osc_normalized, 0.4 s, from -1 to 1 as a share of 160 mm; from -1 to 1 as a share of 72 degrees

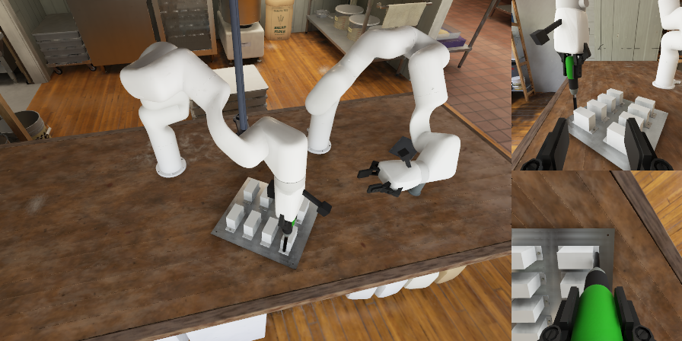R 553 23 961, 5 6 -100, 79 -61 0, 34. L 480 306 969, 0 -100 0, -100 0 0, 55. Camera 989 -172 1624, -68 16 -71, 22 98 0

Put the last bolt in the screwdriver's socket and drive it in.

[-0.002, 0.000, -0.019, 0.000, 0.000, 0.000, 1.00, 0.000, 0.000, 0.000, 0.000, 0.000, 0.000, -0.24]
